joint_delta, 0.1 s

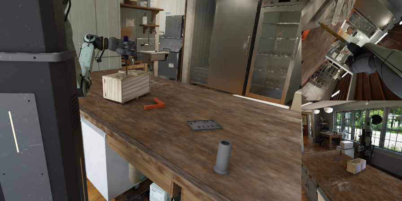R joints 1 25 105 -84 -90 -40, 545 -261 326, -57 -82 -5, 82 -56 -6, 0, tips 44 76 123, 27 49 79, 7 48 79, -13 44 72. Torso joints 576. Base. Camera -622 -312 425, 95 -3 -32, -3 -100 2

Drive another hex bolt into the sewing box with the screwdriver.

R501501498500496506500t499502499i501507493m499507491r499508493
